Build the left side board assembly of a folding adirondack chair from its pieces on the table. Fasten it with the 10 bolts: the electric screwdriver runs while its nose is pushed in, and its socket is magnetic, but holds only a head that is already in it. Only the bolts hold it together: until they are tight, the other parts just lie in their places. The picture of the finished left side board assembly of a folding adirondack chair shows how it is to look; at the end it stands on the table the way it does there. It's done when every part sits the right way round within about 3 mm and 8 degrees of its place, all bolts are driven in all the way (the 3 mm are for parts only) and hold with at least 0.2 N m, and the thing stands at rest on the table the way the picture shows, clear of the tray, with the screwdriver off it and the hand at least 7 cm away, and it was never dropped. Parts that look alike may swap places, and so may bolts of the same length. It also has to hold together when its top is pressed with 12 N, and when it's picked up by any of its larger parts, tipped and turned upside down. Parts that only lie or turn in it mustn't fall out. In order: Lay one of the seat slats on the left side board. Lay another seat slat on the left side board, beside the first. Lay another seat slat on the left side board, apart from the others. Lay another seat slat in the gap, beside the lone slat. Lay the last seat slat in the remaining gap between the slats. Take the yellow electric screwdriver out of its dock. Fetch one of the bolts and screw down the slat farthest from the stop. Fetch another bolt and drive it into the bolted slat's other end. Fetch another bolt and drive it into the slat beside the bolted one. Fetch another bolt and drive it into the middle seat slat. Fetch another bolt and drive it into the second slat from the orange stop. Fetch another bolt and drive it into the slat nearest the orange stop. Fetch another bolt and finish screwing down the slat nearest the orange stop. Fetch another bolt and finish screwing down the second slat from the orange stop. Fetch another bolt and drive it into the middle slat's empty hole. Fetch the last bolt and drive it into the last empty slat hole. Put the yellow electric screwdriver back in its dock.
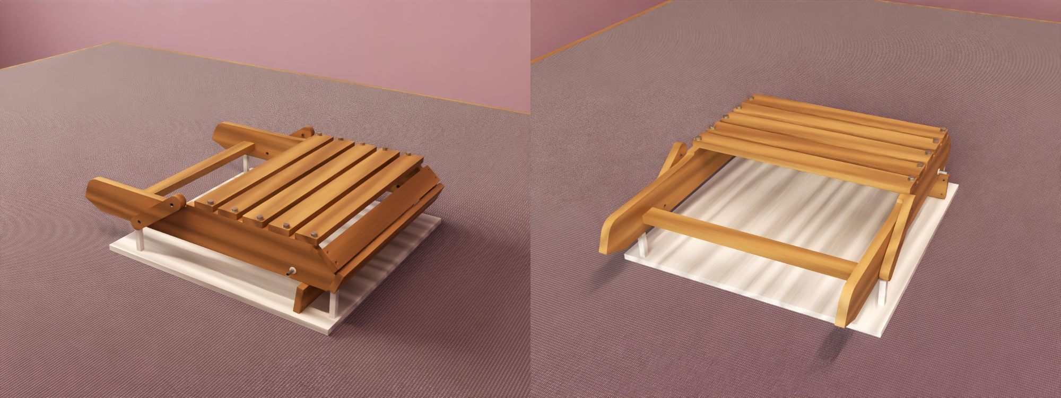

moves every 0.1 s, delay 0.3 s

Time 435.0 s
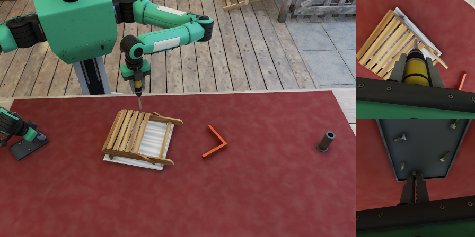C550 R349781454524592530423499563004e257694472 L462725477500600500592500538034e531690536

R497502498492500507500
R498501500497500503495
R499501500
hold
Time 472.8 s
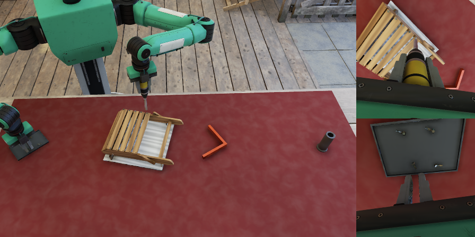C550 R340776435504600497568500573008e255700473 L469725475500600501593500537034e532693539

R499505502486502485500
R499505502490501490500
R500505503495500494500
R500503502498500497500
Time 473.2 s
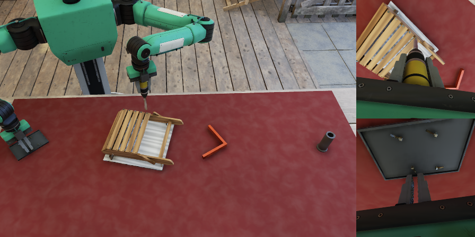C550 R339779436526594476570500572008e246700486 L469725475500600500593500537034e532693539

R500501501
R500500501
hold
hold
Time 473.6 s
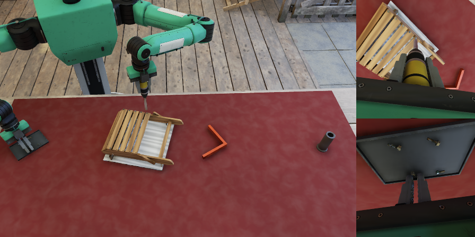C550 R339781436533589469570499571008e242700492 L469725475500600500593500537034e532693539

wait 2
R500500501500500500503
R500500501500500500503
R500501501501501502503
R499501502505501506496
R498502503511500511500
R497504505517500517500
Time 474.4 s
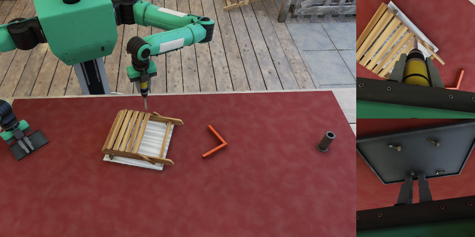C550 R339781437533589469570499571011e242700493 L469725475500600500593500537034e532693539

R497504506519500519500
R497503505516500517500
R497501504511500512500e520498475
R498501503506500506500
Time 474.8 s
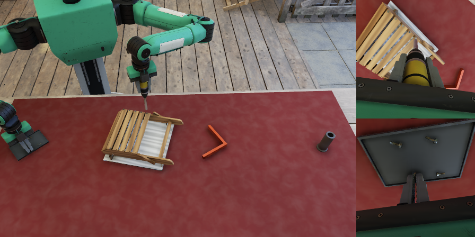C550 R338781437514598486571500571004e248701484 L469725475500600500593500537034e532693539

R499500502502500501495
hold
hold
hold
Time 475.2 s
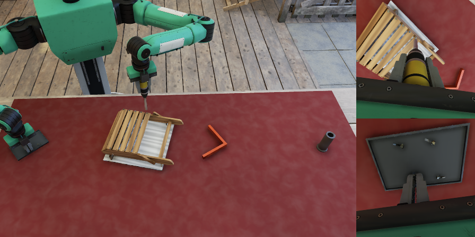C550 R337782438500600501571500571004e255701474 L469725475500600500593500537034e532692539

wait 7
R500496501
R500492501
R504487502500502499500
R508484503502506497500
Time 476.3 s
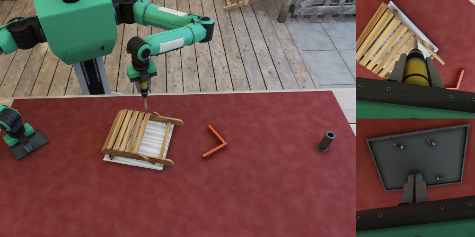C550 R337782438500600501571499571002e255701474 L469725475500600500593500537034e532692539

R515483504504511493500
R523485506507517489500
R529488508510522486500
R534489509512525484500
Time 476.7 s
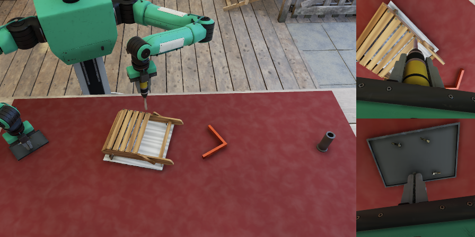C550 R339777439503600502573497568002e255700474 L469725475500600500593500537034e532692539

R536490509514526484500
R537490509516526485500
R537490509519525485500 L500494501
R537489509520524486500e507503493 L499489501e499489500
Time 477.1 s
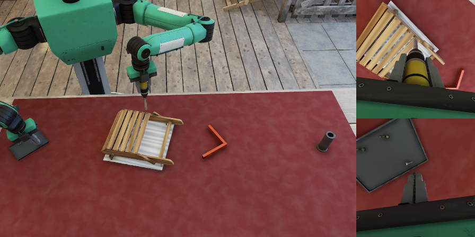C550 R351772442524596512588473540002e255700474 L469725475500600500593500537034e532692539

R536489509522523487500 L494484500e497480497
R536489510524522487500 L488481498e493474493
R537490510525521488500 L478482494e487472486
R537489509526519489500 L469485490
